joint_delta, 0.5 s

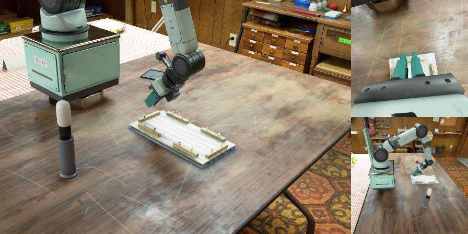R joints -10 58 1 103 8 60 5, 318 60 81, -65 2 -76, 2 100 1, 14. Camera 1155 -823 655, -57 68 -46, 75 66 5

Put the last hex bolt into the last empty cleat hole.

R456456602553555424439500
